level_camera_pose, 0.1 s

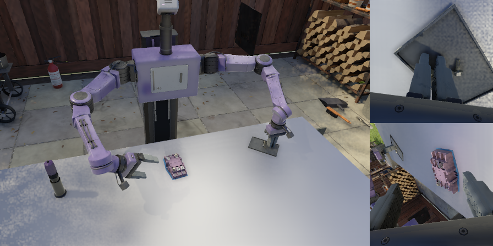R -110 818 730, 74 54 39, -54 83 -13, 86. L 495 939 1027, 0 100 0, -96 0 -29, 10. Base. Camera 958, 3 62 78, 100 -4 0
R472705432574554539446583487086 L624735507500600500404500471010 B500500500

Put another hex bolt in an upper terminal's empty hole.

L623732506499600500404499472000
